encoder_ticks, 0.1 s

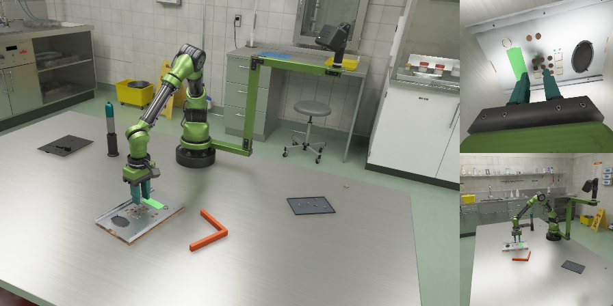R joints -24 32 -28 108 7 52 73, 406 10 46, 0 0 -100, 98 -22 0, 30. Camera 1200 601 703, -84 -31 -44, -38 92 7
1775,2415,1727,3277,2132,2642,2879,30

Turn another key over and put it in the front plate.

1767,2395,1719,3284,2117,2656,2881,34
